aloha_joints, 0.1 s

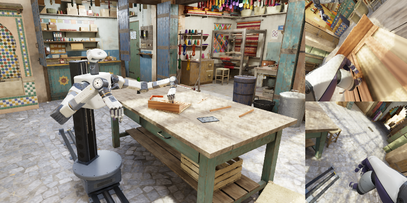R joints 58 64 -24 98 58 -96 29, 561 -460 183, 0 0 -100, 97 -26 0, 21, tips 15 22 125, 15 72 125, 7 43 75, -10 40 66, -21 39 59. L joints 58 53 -33 64 99 -97 -97, 589 416 41, 25 -5 -97, 12 99 -2, 6, tips 15 -31 124, 16 -59 126, 7 -45 64, -10 -43 57, -21 -42 52. Torso joints 511. Base. Camera 1191 -1384 609, -39 88 -28, 91 41 -1
[1.007, 0.931, -0.581, 1.113, 1.736, -1.696, -1.685, 0.06, 0.015, -0.031, 0.124, 0.016, -0.059, 0.126, 0.007, -0.045, 0.064, -0.010, -0.043, 0.057, -0.021, -0.042, 0.052, 1.020, 1.123, -0.426, 1.714, 1.011, -1.676, 0.513, 0.22, 0.015, 0.022, 0.125, 0.015, 0.072, 0.125, 0.007, 0.043, 0.075, -0.010, 0.040, 0.066, -0.021, 0.039, 0.059, 0.511, 0.000, 0.000, 0.000]

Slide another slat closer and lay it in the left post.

[0.998, 0.932, -0.580, 1.112, 1.735, -1.690, -1.692, 0.00, 0.016, -0.038, 0.122, 0.017, -0.051, 0.123, 0.007, -0.045, 0.064, -0.011, -0.043, 0.057, -0.022, -0.042, 0.051, 1.020, 1.123, -0.426, 1.714, 1.011, -1.676, 0.513, 0.22, 0.015, 0.022, 0.125, 0.015, 0.072, 0.125, 0.007, 0.043, 0.075, -0.010, 0.040, 0.067, -0.021, 0.039, 0.059, 0.511, 0.000, 0.000, 0.000]
